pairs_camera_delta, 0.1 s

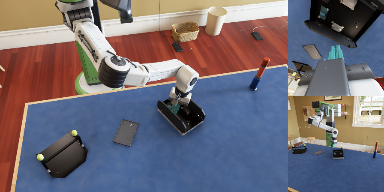R 153 69 1161, -16 68 71, 94 33 -10, 5. Base. Camera 1819, 0 -66 -75

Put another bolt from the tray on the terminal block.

position x=+33 y=-5 z=+5 rotation rx=-3.5 ry=-6.5 rz=-13.5 grip=-5
